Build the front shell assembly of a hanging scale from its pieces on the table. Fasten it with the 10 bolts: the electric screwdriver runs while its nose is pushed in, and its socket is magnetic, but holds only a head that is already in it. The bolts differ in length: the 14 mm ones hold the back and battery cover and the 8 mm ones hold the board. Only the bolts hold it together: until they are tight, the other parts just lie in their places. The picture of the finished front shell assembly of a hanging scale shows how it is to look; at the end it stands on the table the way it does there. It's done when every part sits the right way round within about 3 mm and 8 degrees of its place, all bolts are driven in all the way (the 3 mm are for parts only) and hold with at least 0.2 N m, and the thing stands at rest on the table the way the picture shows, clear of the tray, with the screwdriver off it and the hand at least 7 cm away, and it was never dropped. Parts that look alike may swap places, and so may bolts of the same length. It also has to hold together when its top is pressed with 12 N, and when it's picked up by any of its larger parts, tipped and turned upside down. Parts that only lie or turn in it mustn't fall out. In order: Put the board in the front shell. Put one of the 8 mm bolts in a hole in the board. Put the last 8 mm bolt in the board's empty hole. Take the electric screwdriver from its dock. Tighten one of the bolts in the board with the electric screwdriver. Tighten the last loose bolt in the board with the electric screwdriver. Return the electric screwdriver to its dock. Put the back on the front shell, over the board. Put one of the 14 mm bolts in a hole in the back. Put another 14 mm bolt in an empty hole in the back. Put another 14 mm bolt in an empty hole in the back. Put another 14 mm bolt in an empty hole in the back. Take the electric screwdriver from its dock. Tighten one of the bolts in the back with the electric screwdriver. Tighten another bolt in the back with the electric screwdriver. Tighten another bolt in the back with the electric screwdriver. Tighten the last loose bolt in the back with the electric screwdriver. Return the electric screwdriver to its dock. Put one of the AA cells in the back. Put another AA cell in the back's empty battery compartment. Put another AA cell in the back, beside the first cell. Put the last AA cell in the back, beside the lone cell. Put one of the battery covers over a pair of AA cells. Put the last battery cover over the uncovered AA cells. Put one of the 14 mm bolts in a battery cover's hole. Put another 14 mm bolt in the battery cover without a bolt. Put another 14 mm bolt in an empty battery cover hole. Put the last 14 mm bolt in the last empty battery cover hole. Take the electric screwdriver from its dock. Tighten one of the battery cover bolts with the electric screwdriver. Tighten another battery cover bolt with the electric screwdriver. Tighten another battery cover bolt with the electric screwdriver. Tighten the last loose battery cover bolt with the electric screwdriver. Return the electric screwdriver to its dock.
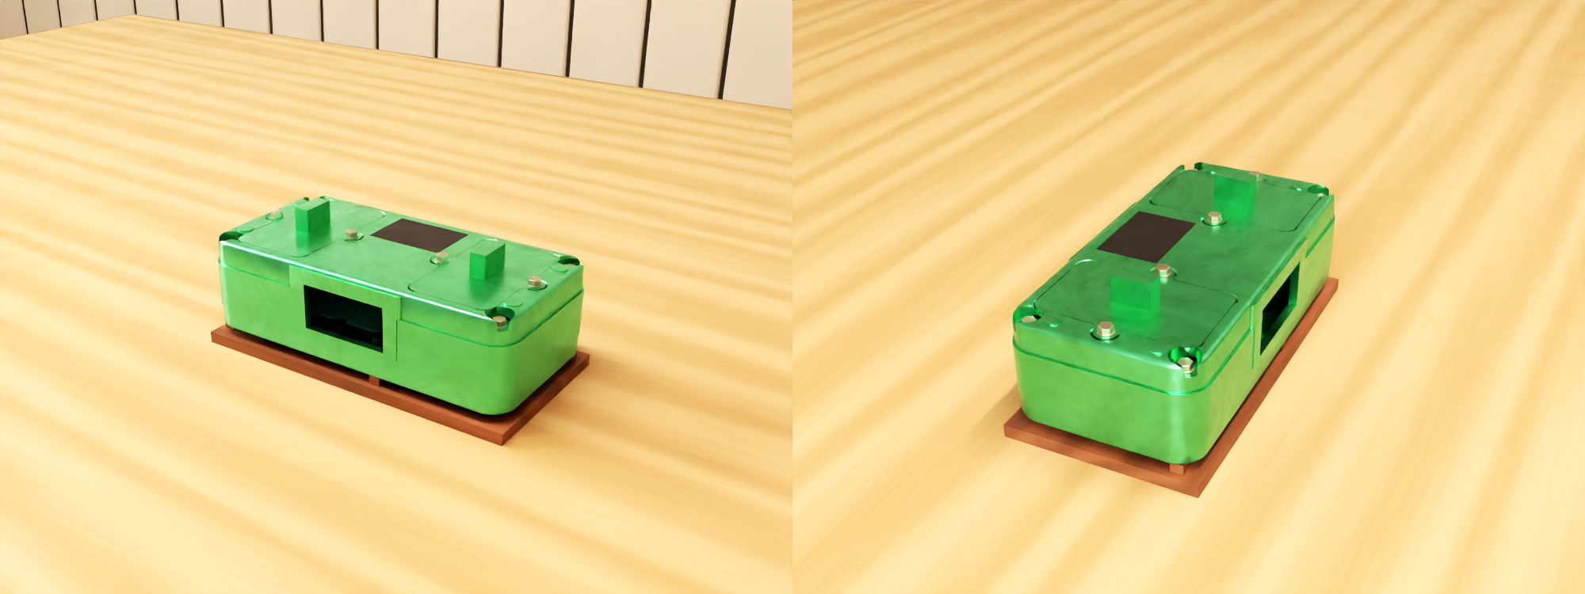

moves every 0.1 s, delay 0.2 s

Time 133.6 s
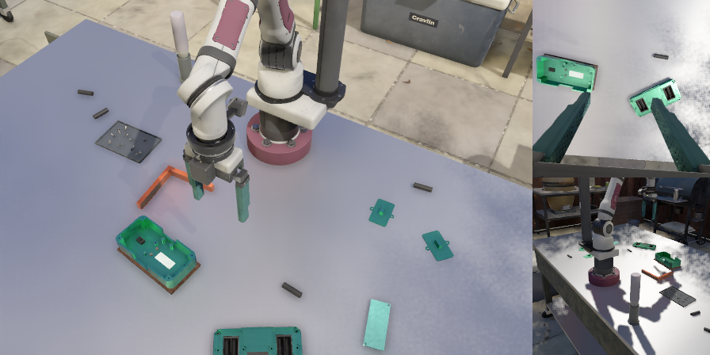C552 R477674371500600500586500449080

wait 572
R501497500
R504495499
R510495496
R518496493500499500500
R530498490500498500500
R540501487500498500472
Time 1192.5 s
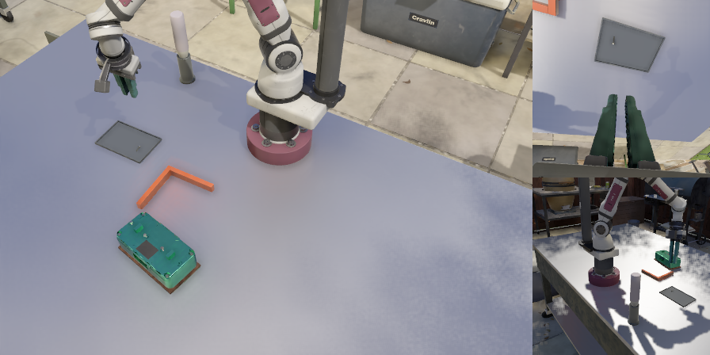C552 R415700472490596525406482529010

R500512500483500505500
R500510501484499504500
R500509501485499504500
R500509500486500504500
R500509499486499503500
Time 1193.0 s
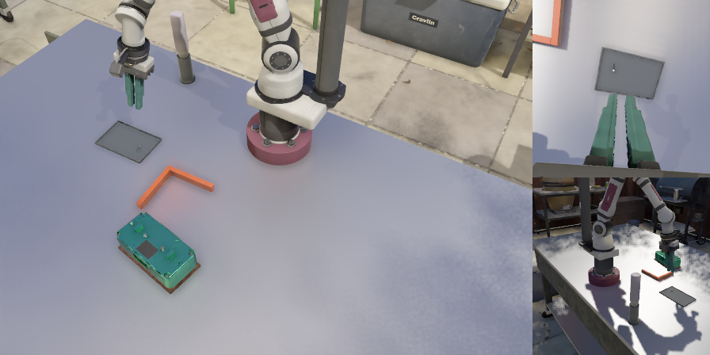C552 R415708472480598491408484535010

R501509500486499503500
R500508500486499503500
R500508500485498504500
R499509500483498504500
R499511500481498504500
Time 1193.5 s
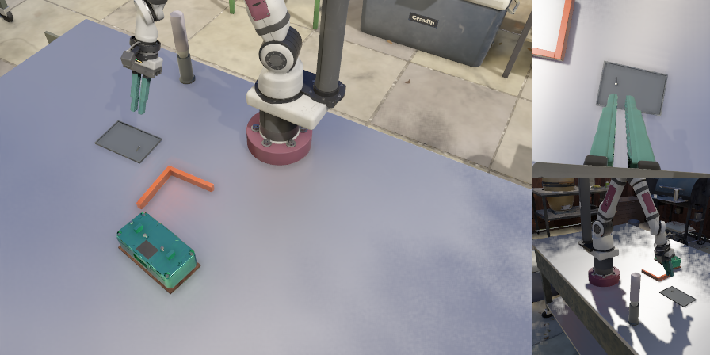C552 R415713472475590466408489538010

R500513500479498504500
R500516500477497505500
R500517501478497505500
R500518501482498503500
R501517500488499502500
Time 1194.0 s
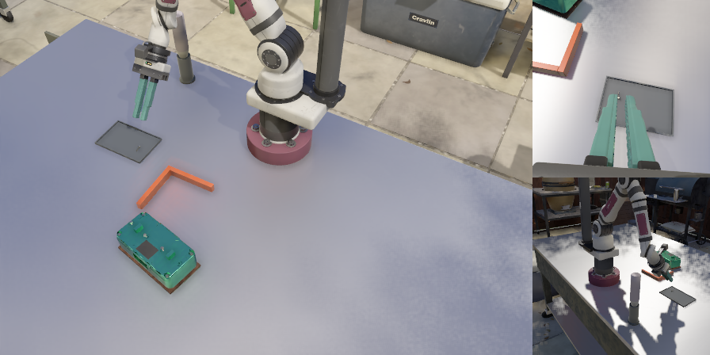C552 R415720472471568433407496537010

R501515499493499501500
R500512500
R500509500499500500500
R500505500
R500502500
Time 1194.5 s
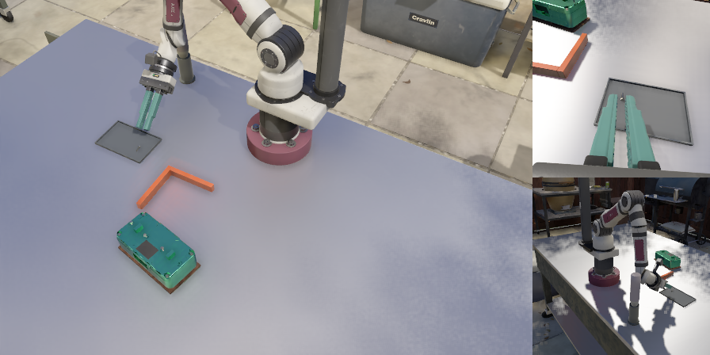C552 R415728472471555421406500535010

hold
hold
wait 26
R498502497
R497505493
R496507491
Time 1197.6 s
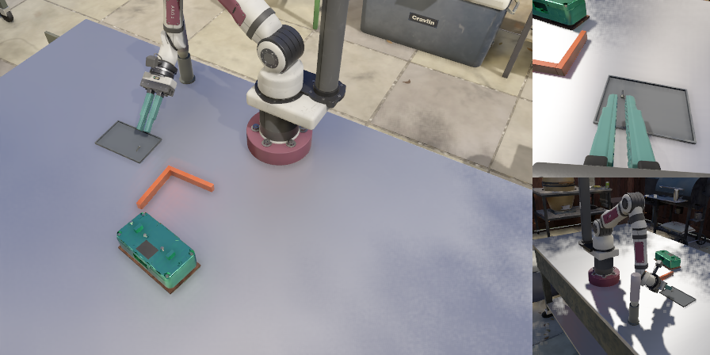C552 R415729472471554421406500535010

R495508490
R495508489
R495507490
R496506493
R498506496
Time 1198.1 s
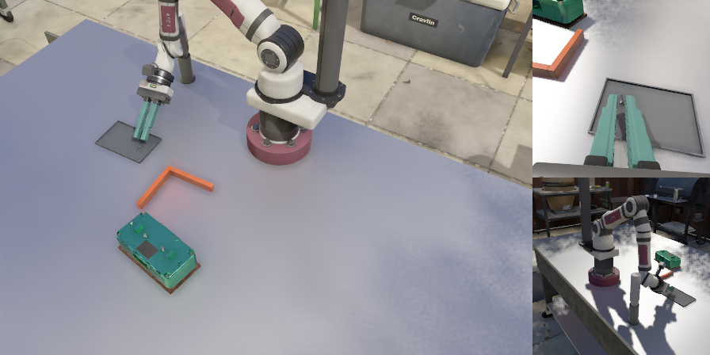C552 R413733466471554421406501535010

R499505498
hold
R500502500
R500502500
R500502500
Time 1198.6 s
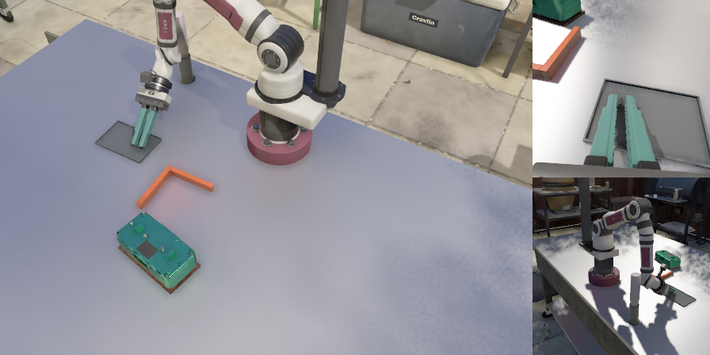C552 R412736465471554421406500535010

R500502500
hold
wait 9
R500501500500500500497
hold
R501501500500500500497
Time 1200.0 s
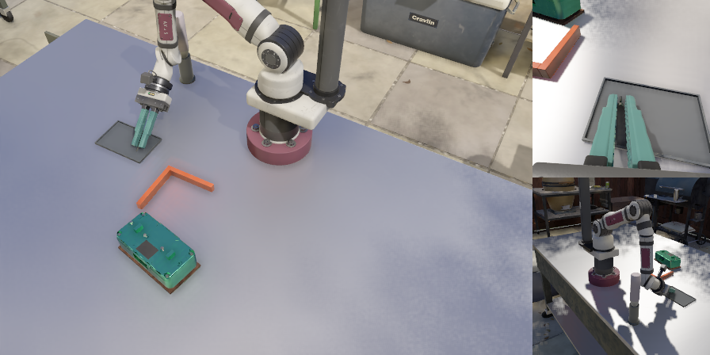C552 R412736465470554421406500535010

R501501499500500500497
hold
hold
hold
hold
